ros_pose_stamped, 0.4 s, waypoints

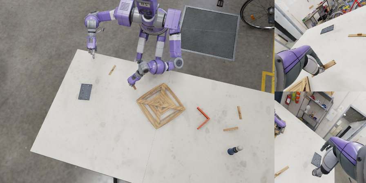R 438 -351 252, 26 5 -97, 95 17 26, 49, tips 15 3 124, 15 90 125, 6 44 74, -10 40 66. L 537 -20 80, -1 -1 -100, -70 71 0, 0, tips 16 -38 124, 16 -57 126, 6 -44 70, -10 -41 62. Base. Camera 1261 278 1689, -38 -14 -92, -27 96 -3
right_pose: {position: {x: 0.4383, y: -0.3513, z: 0.2520}, orientation: {x: 0.637, y: 0.760, z: 0.101, w: 0.083}}
right_gripper: {position: 0.0489}
right_thumb: {thumb_x: 0.0149, thumb_y: 0.0032, thumb_z: 0.1242}
right_index: {index_x: 0.0153, index_y: 0.0903, index_z: 0.1254}
right_middle: {middle_x: 0.0063, middle_y: 0.0438, middle_z: 0.0743}
right_ring: {ring_x: -0.0100, ring_y: 0.0403, ring_z: 0.0657}
left_pose: {position: {x: 0.5373, y: -0.0204, z: 0.0799}, orientation: {x: 0.379, y: -0.925, z: 0.001, w: 0.003}}
left_gripper: {position: 0.0000}
left_thumb: {thumb_x: 0.0155, thumb_y: -0.0376, thumb_z: 0.1244}
left_index: {index_x: 0.0163, index_y: -0.0570, index_z: 0.1259}
left_middle: {middle_x: 0.0062, middle_y: -0.0437, middle_z: 0.0696}
left_ring: {ring_x: -0.0100, ring_y: -0.0414, ring_z: 0.0619}
base: {forward: 0.0000, left: 0.0000, turn_left: 0.000}

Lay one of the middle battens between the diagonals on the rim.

right_pose: {position: {x: 0.4384, y: -0.3514, z: 0.2521}, orientation: {x: 0.637, y: 0.760, z: 0.101, w: 0.083}}
right_gripper: {position: 0.0485}
right_thumb: {thumb_x: 0.0148, thumb_y: 0.0034, thumb_z: 0.1242}
right_index: {index_x: 0.0153, index_y: 0.0904, index_z: 0.1253}
right_middle: {middle_x: 0.0060, middle_y: 0.0432, middle_z: 0.0738}
left_pose: {position: {x: 0.6198, y: 0.1188, z: 0.0775}, orientation: {x: 0.410, y: -0.912, z: 0.001, w: 0.013}}
left_thumb: {thumb_x: 0.0154, thumb_y: -0.0414, thumb_z: 0.1233}
left_index: {index_x: 0.0168, index_y: -0.0531, index_z: 0.1248}
left_middle: {middle_x: 0.0062, middle_y: -0.0437, middle_z: 0.0694}
left_ring: {ring_x: -0.0100, ring_y: -0.0412, ring_z: 0.0622}
base: {forward: 0.0001, left: -0.0002, turn_left: 0.000}
